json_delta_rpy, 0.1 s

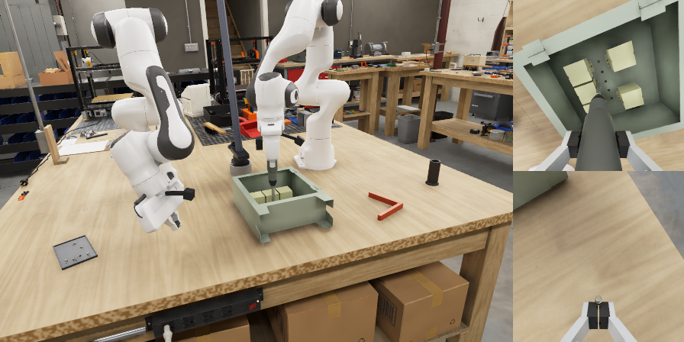R 528 -328 92, 21 37 -90, 87 -50 0, 2. L 383 21 182, 0 0 -100, 95 -32 0, 37. Camera 1413 -333 582, -89 26 -37, 30 95 -5

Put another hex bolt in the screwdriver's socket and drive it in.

{"right": {"grip": 0.00}, "left": {"grip": 0.34}}
